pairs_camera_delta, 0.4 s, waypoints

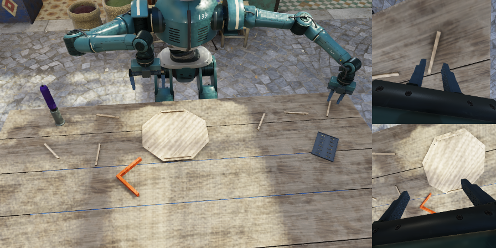R -155 -157 1192, 0 67 74, 100 -6 6, 110. L 741 -120 1444, 0 67 74, 90 33 -29, 34. Base. Camera 1064, 0 -67 -75

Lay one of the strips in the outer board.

R: position x=+0 y=+0 z=+0 | L: position x=+0 y=+9 z=+10
